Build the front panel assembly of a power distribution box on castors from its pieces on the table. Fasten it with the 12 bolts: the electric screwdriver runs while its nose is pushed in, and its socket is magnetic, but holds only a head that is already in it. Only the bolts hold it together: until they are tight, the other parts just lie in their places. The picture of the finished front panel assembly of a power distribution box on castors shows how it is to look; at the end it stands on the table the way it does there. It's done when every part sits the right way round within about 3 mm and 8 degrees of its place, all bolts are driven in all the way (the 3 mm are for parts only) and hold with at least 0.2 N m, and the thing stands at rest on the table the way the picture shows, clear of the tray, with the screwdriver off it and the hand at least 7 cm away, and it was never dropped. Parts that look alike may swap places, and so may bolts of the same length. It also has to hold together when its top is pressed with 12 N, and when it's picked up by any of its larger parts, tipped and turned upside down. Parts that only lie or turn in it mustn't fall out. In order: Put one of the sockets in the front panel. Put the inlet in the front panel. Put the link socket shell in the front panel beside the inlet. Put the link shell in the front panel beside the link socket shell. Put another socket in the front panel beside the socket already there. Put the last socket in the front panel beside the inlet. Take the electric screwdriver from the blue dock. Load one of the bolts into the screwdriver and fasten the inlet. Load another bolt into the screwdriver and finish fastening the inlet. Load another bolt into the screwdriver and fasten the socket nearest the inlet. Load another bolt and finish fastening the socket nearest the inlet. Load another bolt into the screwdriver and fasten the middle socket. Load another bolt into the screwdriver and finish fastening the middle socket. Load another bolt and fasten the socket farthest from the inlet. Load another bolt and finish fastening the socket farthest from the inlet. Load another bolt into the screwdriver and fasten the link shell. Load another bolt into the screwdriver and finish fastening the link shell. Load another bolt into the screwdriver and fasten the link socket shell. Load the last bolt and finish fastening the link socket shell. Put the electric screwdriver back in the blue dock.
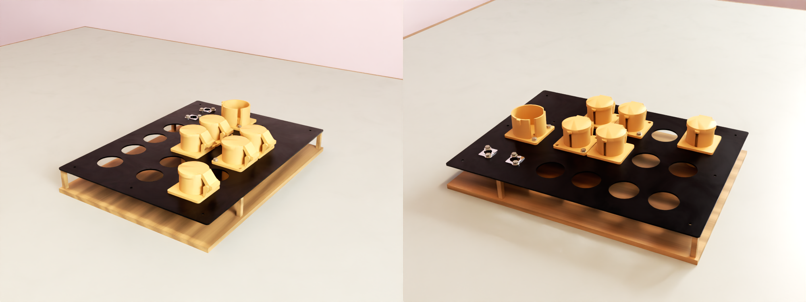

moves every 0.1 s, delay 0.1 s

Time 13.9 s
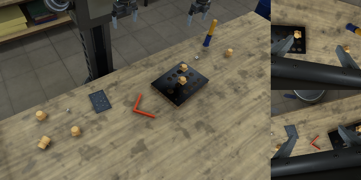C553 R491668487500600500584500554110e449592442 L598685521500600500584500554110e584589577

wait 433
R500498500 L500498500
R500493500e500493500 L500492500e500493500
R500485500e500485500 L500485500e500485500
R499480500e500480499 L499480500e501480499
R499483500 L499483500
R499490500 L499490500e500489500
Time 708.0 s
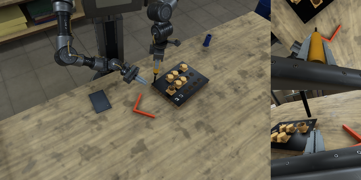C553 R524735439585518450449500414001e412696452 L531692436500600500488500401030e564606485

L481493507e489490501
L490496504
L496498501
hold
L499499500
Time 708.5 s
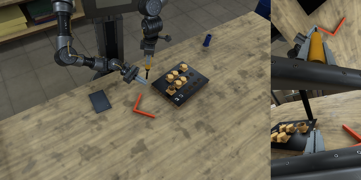C553 R524735439584518450449500414001e412696452 L522689439500600500488500401030e559601486

hold
hold
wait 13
L500499501
L500502501
L501506501
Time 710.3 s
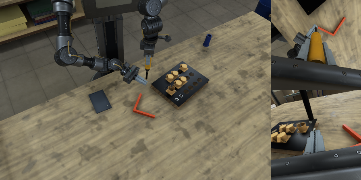C553 R524735439585518450449500414001e412696452 L522689439500600500488500401030e559601485

L502510500
L502513500
L502511500
L501507500
R500499500 L500503500
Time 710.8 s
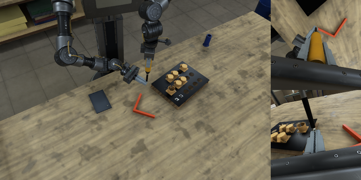C553 R524735439584518450449500414001e412696452 L523695439500600500488500401030e560605484

L500502500
L500502500
L500502500
L500503500
L500504501
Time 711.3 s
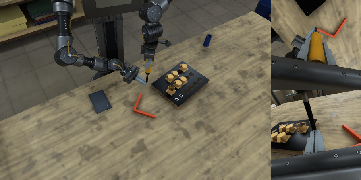C553 R524735439584518450449500414001e412696452 L523696439500600500488500401030e560606484

L500506501
L500507501
hold
hold
L500501501
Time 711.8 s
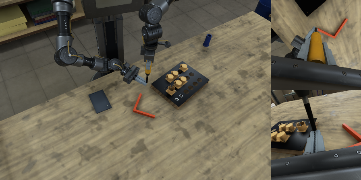C553 R524736439584519450449500414001e412696452 L523698439500600500488500401030e560607484

L500498501
L500497501
L500498501
hold
hold
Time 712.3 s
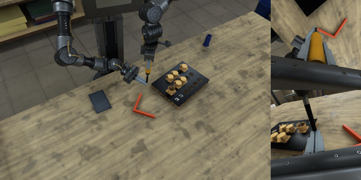C553 R524735439584518450449500414001e412696452 L523697439500600500488500401030e560607484

hold
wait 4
L500499500
hold
R500500501499500500514
R500500501499500500508
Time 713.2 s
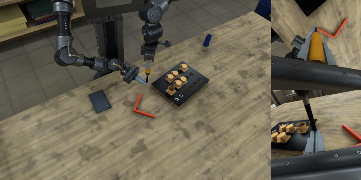C553 R524735439585518450449500414001e412696452 L523697439500600500488500401030e560607484

hold
hold
hold
hold
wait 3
L500497501
